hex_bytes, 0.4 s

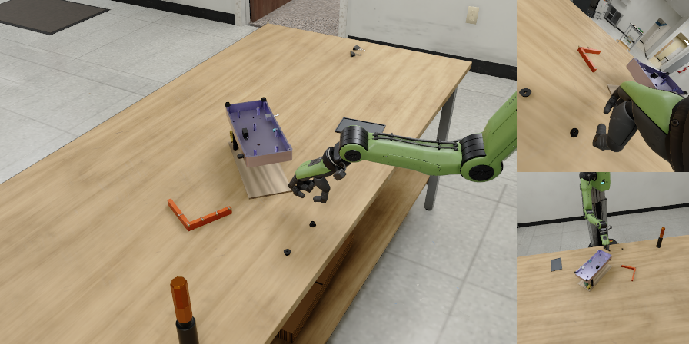R 101 880 1101, 1 100 2, -89 0 46, 13, tips 17 27 106, 17 66 108, 7 44 74, -10 40 66. Base. Camera 937, -2 58 81, 100 4 0

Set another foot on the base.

85271A9167F08127A5DE6800800800800800800800800800800800800800800800
